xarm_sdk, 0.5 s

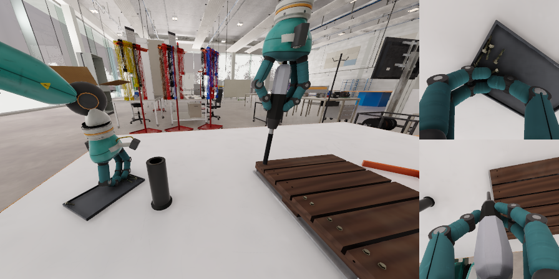R 506 -179 223, 3 1 -100, 0 -100 -1, 18, tips 0 -18 144, 12 16 146, -12 18 146. L 559 229 1, 12 -3 -99, -99 -1 -12, 0, tips 0 6 128, 12 -6 130, -12 -4 129. Base. Head -4 20. Camera 197 -7 255, 94 -7 -34, -8 -100 0
right.set_servo_cartesian([505.6, -179.4, 222.7, -179.3, -1.5, 0.0])
right.set_gripper_position(123)
right.move_thumb(0.0, -18.4, 144.2)
right.move_index(11.5, 16.1, 145.9)
right.move_middle(-11.5, 17.9, 145.6)
left.set_servo_cartesian([559.4, 228.8, 1.2, -173.2, -1.8, -89.8])
left.set_gripper_position(0)
left.move_thumb(0.0, 6.4, 127.6)
left.move_index(11.5, -5.6, 130.2)
left.move_middle(-11.5, -4.0, 129.0)
base.move(0.0, 0.0, 0.0)
head.move(-4.3, 20.0)

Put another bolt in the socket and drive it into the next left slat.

right.set_servo_cartesian([505.6, -179.2, 223.8, -179.4, -1.5, 0.0])
right.set_gripper_position(23)
right.move_thumb(0.0, 8.4, 130.6)
right.move_index(11.5, -6.9, 134.9)
right.move_middle(-11.5, -5.8, 133.9)
left.set_servo_cartesian([558.6, 228.8, 7.5, -173.3, -1.8, -89.8])
left.move_thumb(0.0, -3.2, 122.7)
left.move_index(11.5, 4.1, 125.2)
left.move_middle(-11.5, 2.5, 125.8)
base.move(-0.2, 0.1, 0.0)
head.move(-4.2, 20.0)
